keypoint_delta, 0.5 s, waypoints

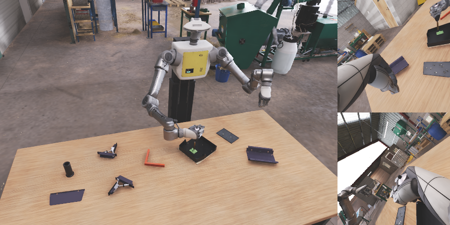R 262 918 1132, 75 -4 66, 66 -2 -75, 0, tips 22 61 117, 21 38 77, 6 37 76, -10 33 70. L 693 875 1324, 0 100 0, 14 0 99, 0, tips 19 -45 122, 20 -54 123, 7 -48 70, -11 -46 62. Base. Camera 1892, 2 58 81, 100 -4 0

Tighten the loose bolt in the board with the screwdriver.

R502504490498502501498502502t502510495i501511482m500511486r499513489 L500500501t500496499i501504498m500500500r500500499 B500500500
